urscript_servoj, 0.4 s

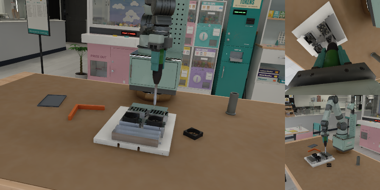R joints 9 18 25 133 -13 32 -43, 328 46 239, 0 0 -100, -93 36 0, 37. Camera 1210 152 428, -93 -17 -33, -20 98 7
servoj([0.1600, 0.3065, 0.4343, 2.3157, -0.2326, 0.5568, -0.7464])
rq_move(155)

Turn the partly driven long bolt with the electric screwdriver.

servoj([0.3115, 0.3379, 0.6141, 2.3107, -0.3544, 0.5844, -1.3945])
rq_move(254)
